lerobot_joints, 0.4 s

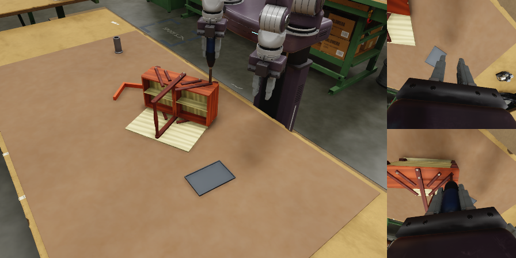R joints -39 15 27 106 0 31 0, 329 29 302, 0 0 -100, -63 78 0, 34. L joints 22 28 2 127 0 23 1, 359 312 293, 0 0 -100, -38 93 0, 30. Torso joints 827. Base. Camera 987 816 802, -45 -62 -64, -81 59 0
{"right_j1.pos": -38.9, "right_j2.pos": 14.9, "right_j3.pos": 27.3, "right_j4.pos": 106.3, "right_j5.pos": 0.1, "right_j6.pos": 31.1, "right_j7.pos": -0.4, "right_grip.pos": 36, "left_j1.pos": 22.2, "left_j2.pos": 27.9, "left_j3.pos": 1.8, "left_j4.pos": 127.0, "left_j5.pos": -0.4, "left_j6.pos": 23.2, "left_j7.pos": 0.6, "left_grip.pos": 32, "t1.pos": 827.1, "forward.pos": 0.0, "left.pos": 0.0, "turn_left.pos": 0.0}

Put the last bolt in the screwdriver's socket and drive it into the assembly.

{"right_j1.pos": -38.9, "right_j2.pos": 15.2, "right_j3.pos": 27.6, "right_j4.pos": 106.3, "right_j5.pos": -0.1, "right_j6.pos": 30.5, "right_j7.pos": -0.2, "right_grip.pos": 0, "left_j1.pos": 22.1, "left_j2.pos": 27.9, "left_j3.pos": 1.7, "left_j4.pos": 127.0, "left_j5.pos": -0.4, "left_j6.pos": 23.2, "left_j7.pos": 0.6, "left_grip.pos": 32, "t1.pos": 826.8, "forward.pos": -0.1, "left.pos": -0.1, "turn_left.pos": 0.0}
